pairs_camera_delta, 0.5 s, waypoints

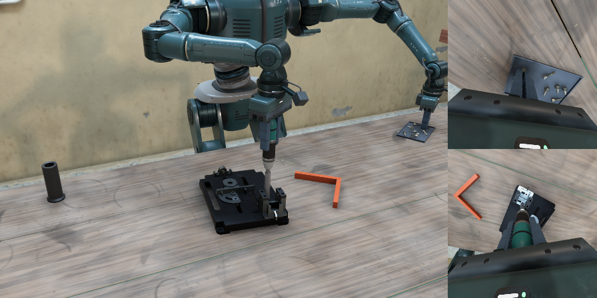R 107 -16 1013, 1 89 45, -61 36 -70, 30. L 736 -86 1576, 0 89 45, -54 38 -75, 4. Base. Camera 655, 0 -89 -45

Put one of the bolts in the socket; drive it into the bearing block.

R: position x=+2 y=+5 z=+2 grip=-30 | L: position x=+0 y=+2 z=+1 rotation rx=+0.0 ry=+0.1 rz=+0.1 grip=-3 | base forward=+0 left=+0 turn_left=+0.0
